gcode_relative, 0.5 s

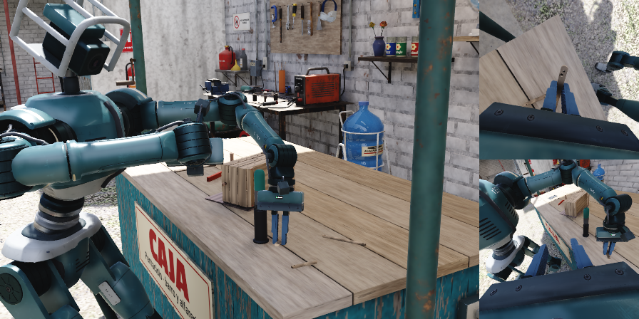R 412 -115 348, -34 87 -36, 93 37 0, 45. L 546 64 103, 2 -26 -97, -100 -7 0, 11. Base. Camera 830 -1063 599, -31 92 -24, 95 31 -3

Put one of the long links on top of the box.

T1 G91 G1 X14.1 Y4.1 Z-16.8 A7.7 B2.9 C-7.7 S44.5
T2 G91 G1 X-25.9 Y-16.7 Z58.6 A-20.0 B-1.6 C-0.6 S0.4
